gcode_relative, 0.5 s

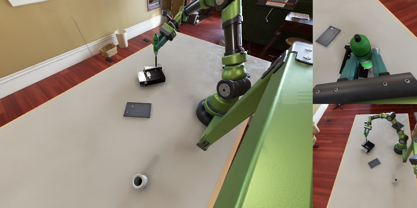R 474 -81 205, 28 75 -60, 95 -30 6, 31. Camera 28 444 537, 38 -45 -81, -76 -65 0

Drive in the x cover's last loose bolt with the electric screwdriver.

G91 G1 X1.4 Y-2.1 Z-1.8 A0.4 B0.4 C0.0 S0.0
